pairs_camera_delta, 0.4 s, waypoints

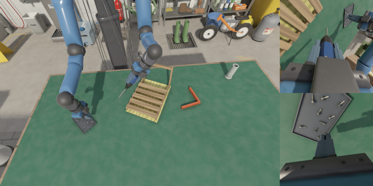R -318 147 847, 20 53 83, 6 -85 52, 2. L -50 -69 801, -56 62 55, -77 -14 -63, 34. Base. Camera 802, -6 -58 -81

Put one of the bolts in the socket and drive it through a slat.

R: position x=+29 y=-19 z=+9 rotation rx=+9.3 ry=+19.7 rz=+19.9 grip=+2 | L: position x=+0 y=-1 z=-1 rotation rx=+0.0 ry=-0.1 rz=+0.0 grip=-10 | base forward=+0 left=+0 turn_left=+0.0
